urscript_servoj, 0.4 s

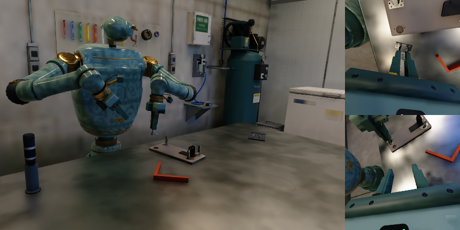R joints 66 54 -51 106 136 -92 -9, 471 -168 226, -6 69 -72, 98 -10 -18, 44. L joints 71 21 -70 111 113 -125 24, 415 34 131, -1 -11 -99, 98 -21 1, 10. Torso joints 282. Base. Camera 1355 -698 447, -72 66 -21, 66 75 4
servoj([1.1597, 0.9445, -0.8845, 1.8419, 2.3775, -1.6131, -0.1596]) # right
rq_move(153) # right
servoj([1.2443, 0.3671, -1.2226, 1.9298, 1.9771, -2.1899, 0.4187]) # left
rq_move(231) # left
set_torso([0.282])
set_base([0.000, 0.000, 0.0000])

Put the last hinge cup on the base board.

servoj([1.1593, 0.9440, -0.8851, 1.8416, 2.3763, -1.6127, -0.1594]) # right
servoj([1.2490, 0.3962, -1.3516, 1.9417, 1.9034, -2.1625, 0.7837]) # left
rq_move(254) # left
